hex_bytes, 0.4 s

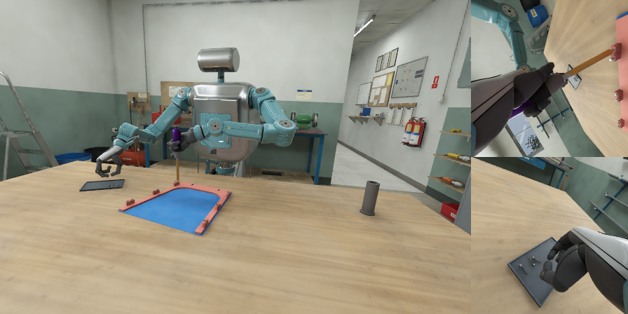R -515 322 853, 18 96 -23, -76 -1 -65, 0, tips 17 37 106, 19 57 108, 6 44 74. L -270 188 824, -65 37 -66, 70 -6 -72, 0, tips 66 -95 79, 21 -30 75, 5 -27 62. Base. Camera 353, 1 24 97, 100 -4 0

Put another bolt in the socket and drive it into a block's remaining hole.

800800800800800800FFF80080080080080080080080080081A7FF806800800800FEB800800800800800800800800800800800800
